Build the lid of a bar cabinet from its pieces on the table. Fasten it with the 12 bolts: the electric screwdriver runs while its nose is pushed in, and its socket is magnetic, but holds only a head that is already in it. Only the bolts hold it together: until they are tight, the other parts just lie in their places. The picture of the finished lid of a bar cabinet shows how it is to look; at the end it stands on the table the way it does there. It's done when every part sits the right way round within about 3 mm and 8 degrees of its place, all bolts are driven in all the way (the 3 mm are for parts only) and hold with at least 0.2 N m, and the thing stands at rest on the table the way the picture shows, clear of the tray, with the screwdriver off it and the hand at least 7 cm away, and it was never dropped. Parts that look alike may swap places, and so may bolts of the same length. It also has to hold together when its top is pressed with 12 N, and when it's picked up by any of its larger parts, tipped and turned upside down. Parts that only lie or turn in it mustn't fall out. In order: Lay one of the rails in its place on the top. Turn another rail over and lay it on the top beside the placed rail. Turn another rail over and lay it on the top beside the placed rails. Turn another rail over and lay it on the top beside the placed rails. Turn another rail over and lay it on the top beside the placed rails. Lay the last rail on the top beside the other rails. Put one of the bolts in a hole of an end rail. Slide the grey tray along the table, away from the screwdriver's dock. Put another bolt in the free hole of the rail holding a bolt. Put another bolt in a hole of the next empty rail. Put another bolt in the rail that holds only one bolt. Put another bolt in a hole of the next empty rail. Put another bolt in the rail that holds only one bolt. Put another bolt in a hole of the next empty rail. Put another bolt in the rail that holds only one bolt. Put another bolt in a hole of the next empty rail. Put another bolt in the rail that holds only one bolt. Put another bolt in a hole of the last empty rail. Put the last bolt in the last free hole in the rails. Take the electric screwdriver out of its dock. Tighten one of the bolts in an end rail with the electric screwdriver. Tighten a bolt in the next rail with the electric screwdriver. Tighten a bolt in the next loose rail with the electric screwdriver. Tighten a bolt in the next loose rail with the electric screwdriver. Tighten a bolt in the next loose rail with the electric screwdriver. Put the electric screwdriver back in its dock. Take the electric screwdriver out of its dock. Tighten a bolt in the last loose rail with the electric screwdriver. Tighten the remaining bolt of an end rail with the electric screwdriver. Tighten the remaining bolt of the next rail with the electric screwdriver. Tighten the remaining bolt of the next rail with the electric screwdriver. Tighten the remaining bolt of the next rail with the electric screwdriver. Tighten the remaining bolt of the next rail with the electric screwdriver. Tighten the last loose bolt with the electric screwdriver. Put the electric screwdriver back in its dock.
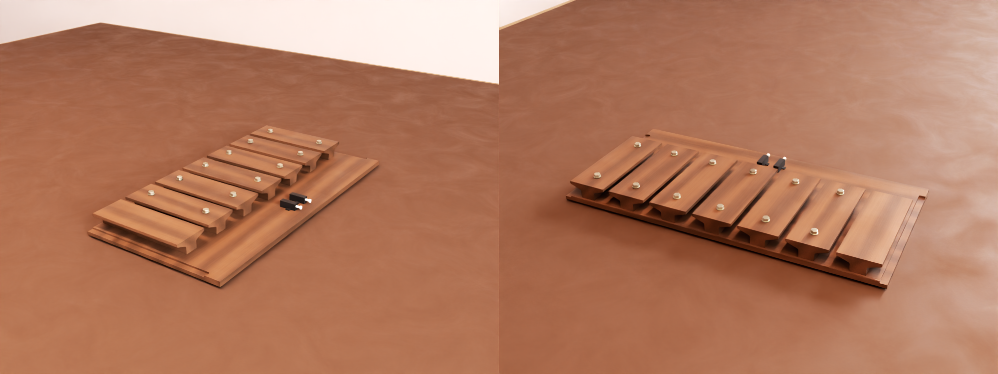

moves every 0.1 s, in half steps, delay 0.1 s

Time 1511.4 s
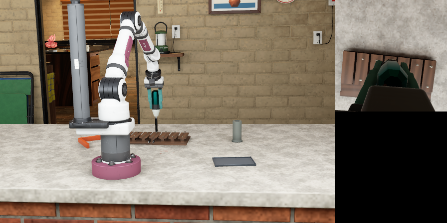C510 R488585744504596528598502480033

hold
hold
hold
hold
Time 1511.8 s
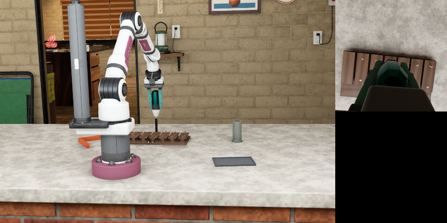C510 R488585744504596528598502480033

hold
hold
hold
hold
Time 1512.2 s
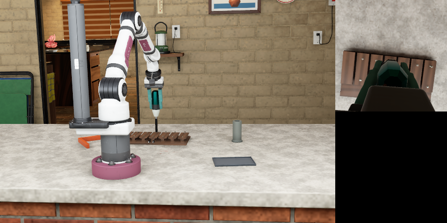C510 R488585744504596528598502480033

hold
hold
hold
hold
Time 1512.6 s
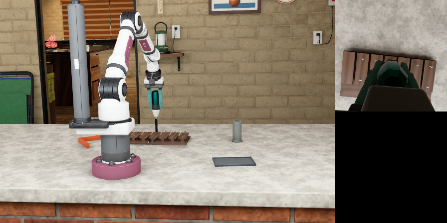C510 R488585744504596528598502480033

hold
hold
hold
R500506498
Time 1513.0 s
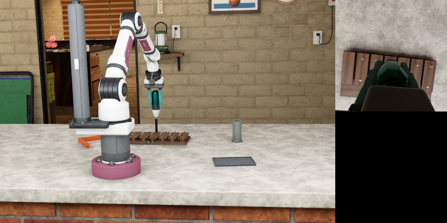C510 R488586744504596528598502480033

R500508498
hold
hold
R502508500500500500500
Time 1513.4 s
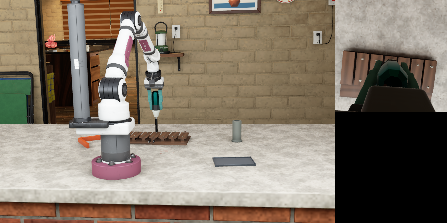C510 R487586744504596528598502480033

R502508500502500502500
R502508498
hold
R500508500
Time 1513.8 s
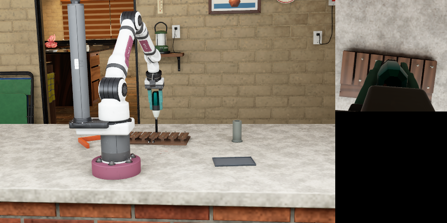C510 R488586743504596529598502480033

R500508500502500500500
hold
R502510500502500502500
R502510498
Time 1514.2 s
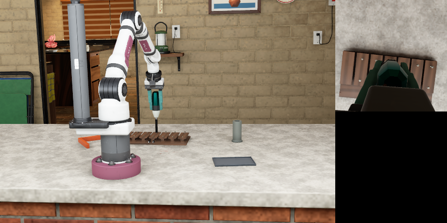C510 R488586743504595530598503480033

hold
R500510498502500500500
hold
R500510500
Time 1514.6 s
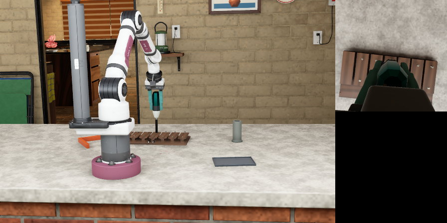C510 R488587743503595531598504480033

R500512500
hold
R500512500
R500514500
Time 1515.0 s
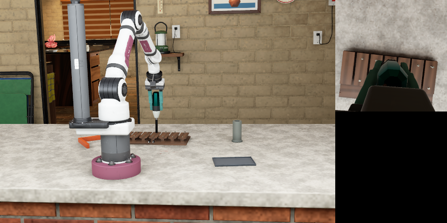C510 R488587743503595531598504480033

hold
hold
R500516498
hold
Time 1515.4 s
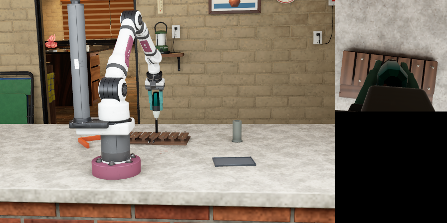C510 R488587743503595532598504480033

hold
hold
hold
hold
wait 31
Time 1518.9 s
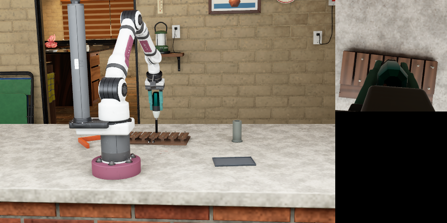C510 R488587743503595532598504480033

hold
hold
hold
hold
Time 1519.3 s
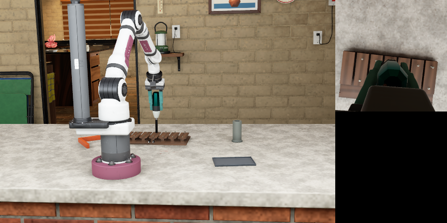C510 R488587743503595532598504480033

hold
hold
hold
hold
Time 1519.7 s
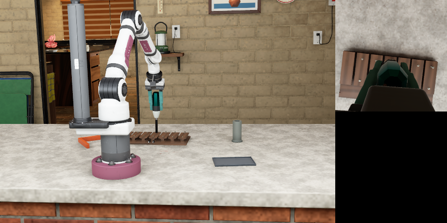C510 R488587743503595532598504480033

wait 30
R498514498
R498506498498502498500
R500500498
R502496500
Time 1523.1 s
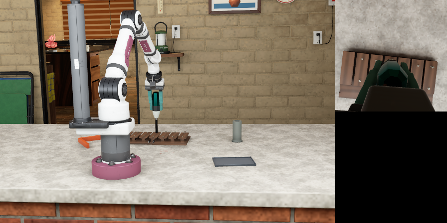C510 R488586743504595532598503480033

R504498499499500504500
R510500498500500508500
R516502497500500512500
R520502498501500516500
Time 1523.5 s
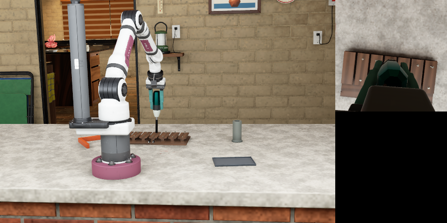C510 R489586743499595532598508480033

R522502498499500516500
R524504497500500518500
R524504497502500518500
R524506497502500518500
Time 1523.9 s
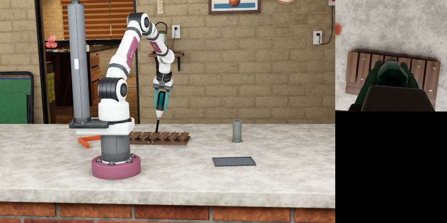C510 R493587742484593533595524481033

R524506497501502516500
R522506498501502516500
R518504498500500512500
R512500500499500506500
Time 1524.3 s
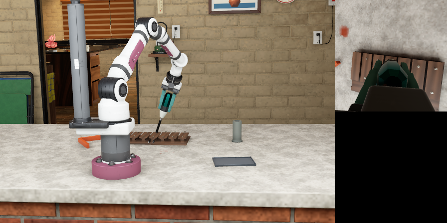C510 R497588742470589535590538481033

R506494499
R502482500500502498500
R500474502499506496500
R501476504496512491500
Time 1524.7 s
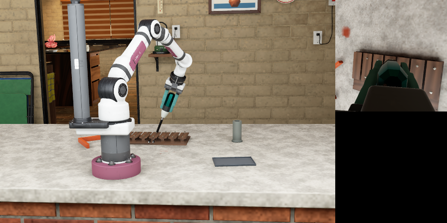C510 R499586742470589534590539480033

R501480504493518485500
R498484502493520483500
R498488502493522483500
R498490502495522483500
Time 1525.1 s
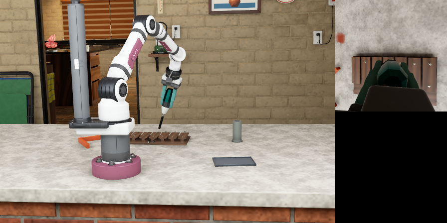C510 R499582742484593533590528466033

R498492502493520483500
R498492502493518485500
R498494502493520485500
R498496502495520485500
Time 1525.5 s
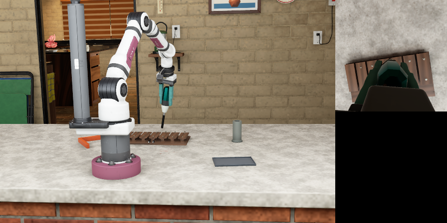C510 R498581742498595530587516454033

R498496502495518485500
R496498501493516487500
R496498501494512491500
R498500502496508493500
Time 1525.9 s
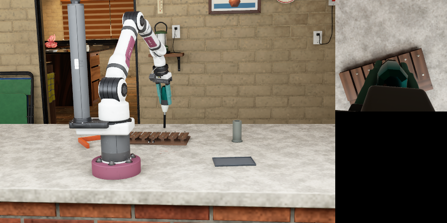C510 R498580743513596524581504441033

R500504500499506496500
R500502500
hold
hold
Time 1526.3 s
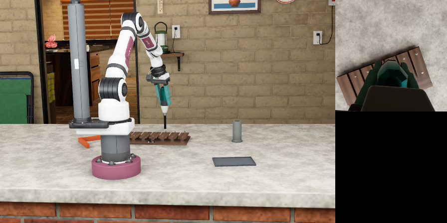C510 R498581743517596523579501438033

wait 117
R500498498
R501500496
R503502493
R503502493
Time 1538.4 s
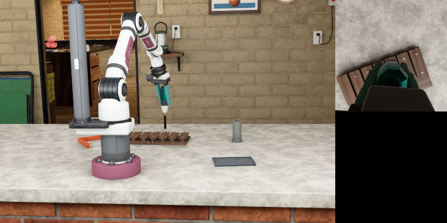C510 R498581742516596523579501438033

R501502494
R501504494
R501504494
R499504496
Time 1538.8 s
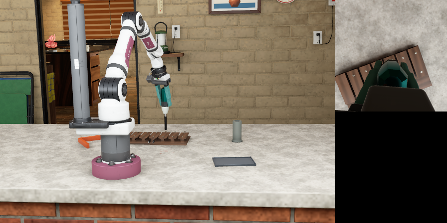C510 R498582741516596523579501438033

R498502500
R498502502
R500502502
R500502500
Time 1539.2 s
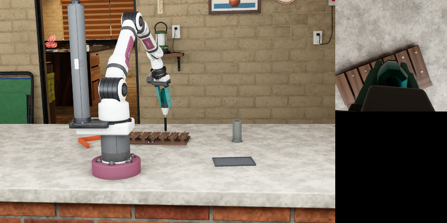C510 R498583741516596523579501438033

hold
R500500500
R500500500
hold
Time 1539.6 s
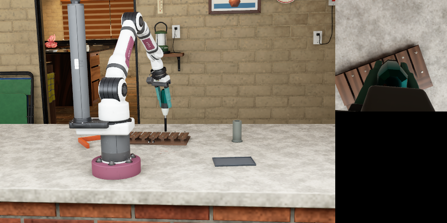C510 R498584741516596523579501438033

hold
hold
hold
hold
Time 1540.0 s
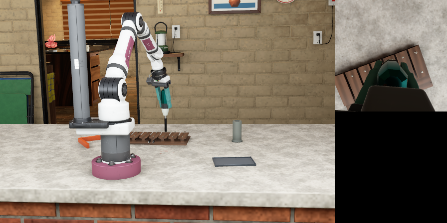C510 R498584741516596523579501438033

hold
hold
hold
hold
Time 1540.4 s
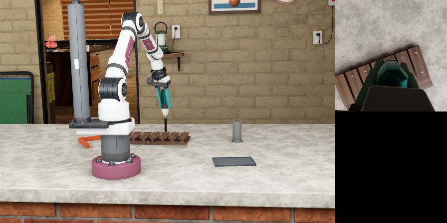C510 R498584741516596523579501438033

hold
hold
hold
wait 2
R498500500
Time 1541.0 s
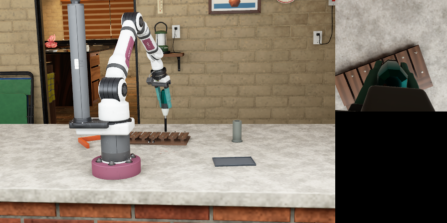C510 R498584741516596523579501438033

hold
R500502498
R502504498
R502506500
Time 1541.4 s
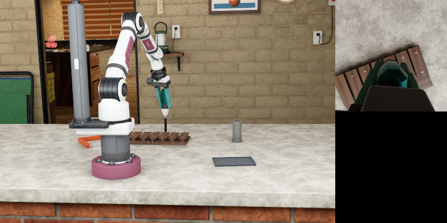C510 R498584741517596523579501438033

R500506500
R500506500
R498506500
R498508500
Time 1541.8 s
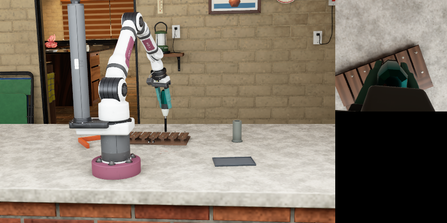C510 R498584741517596523579501438033

hold
R500508502
hold
R500508500
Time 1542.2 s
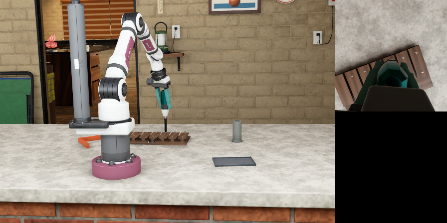C510 R498585741517596522579501438033

hold
hold
hold
R500508500
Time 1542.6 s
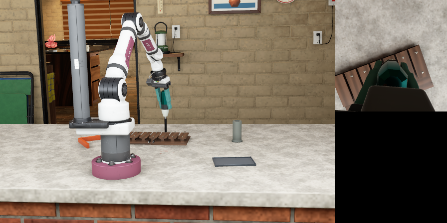C510 R498585741517596523579501438033

hold
hold
hold
hold
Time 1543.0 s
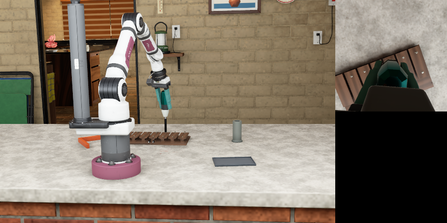C510 R498585741517596523579501438033

hold
hold
hold
hold
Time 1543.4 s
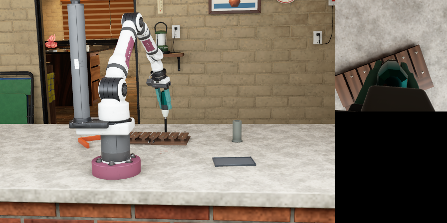C510 R498585741517596523579501438033

hold
hold
hold
hold
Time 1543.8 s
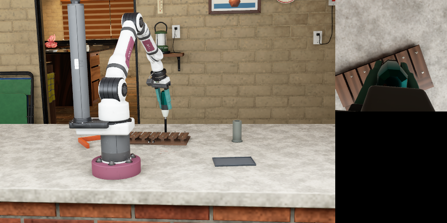C510 R498585741517596523579501438033

hold
hold
hold
hold
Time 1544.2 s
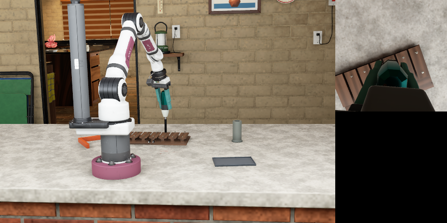C510 R498585741517596523579501438033

hold
hold
R500506500
R500508500
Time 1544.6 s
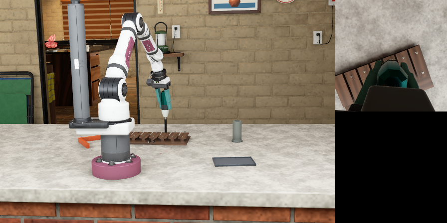C510 R498586741517596523579501438033

hold
R498508498
R500506498502500500500
R500506498
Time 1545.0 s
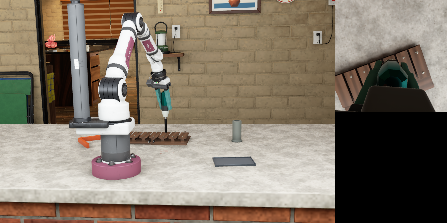C510 R498586741517596523579501438033

R500508500
R500510500502500500500
hold
R500508498502500500500
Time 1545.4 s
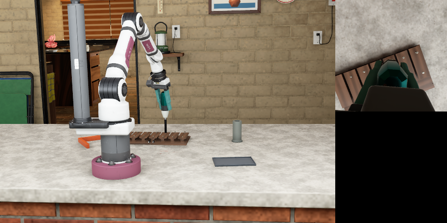C510 R498586741517596524579501438033

hold
R500508500502500500500
R500508500
R500508498502500500500
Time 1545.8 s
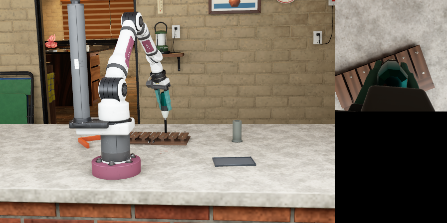C510 R498586740517595525579502438033

hold
R502510500
hold
R502512500
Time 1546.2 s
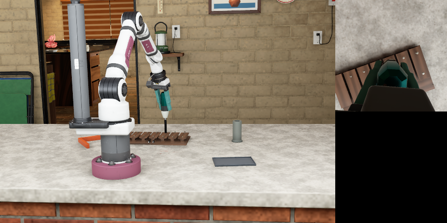C510 R498587740517595526579502439033

R500512500
hold
hold
R500514500
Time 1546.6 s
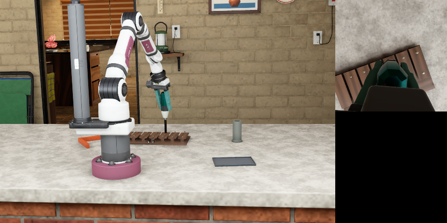C510 R498587740518595526579502439033

hold
hold
hold
R500516500
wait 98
R500514500
R498508500500500500500
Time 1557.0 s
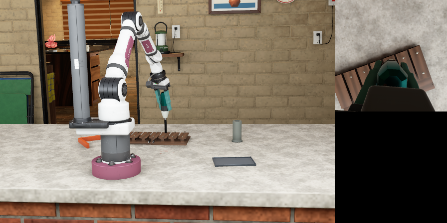C510 R498587740518595526579502439033

R498502500
R500498500500500502500
R504496499501500504500
R510500498502500510500
